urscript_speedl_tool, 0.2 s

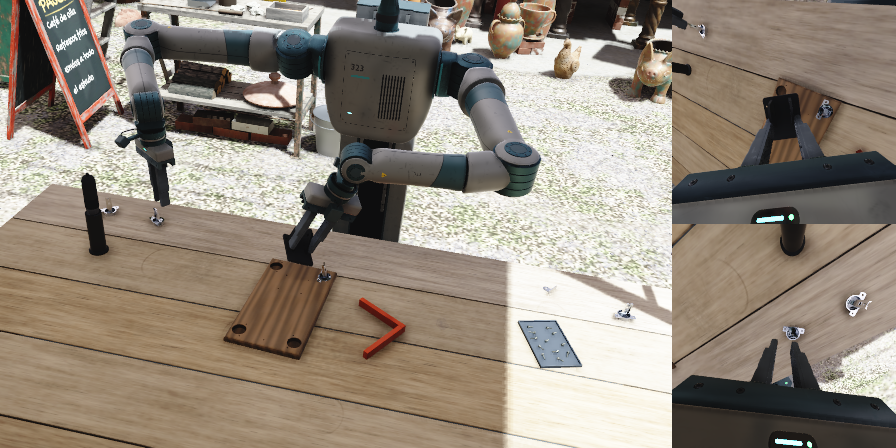R -395 897 1449, 6 100 -1, -64 5 77, 25. L -13 859 1224, -41 91 8, 89 38 26, 37. Base. Camera 982, 4 54 84, 100 -8 0

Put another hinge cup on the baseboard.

speedl(in_tool([0.012, 0.029, 0.047, -0.08, 0.05, -0.05]), a=5) # right
rq_move(206) # right
speedl(in_tool([-0.022, -0.010, 0.032, -0.43, -0.14, 0.57]), a=5) # left
rq_move(255) # left
set_base([0.000, 0.000, 0.00])
